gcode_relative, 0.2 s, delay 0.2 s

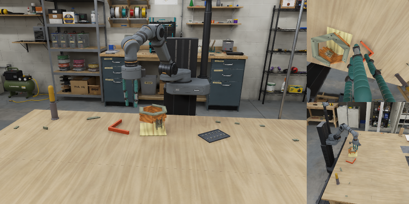R 542 -262 184, 0 2 -100, 93 -37 -1, 46. Base. Camera 1677 -45 595, -94 -9 -33, -10 100 0

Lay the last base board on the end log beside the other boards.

M100 (base) 0.1 -6.5 0.0
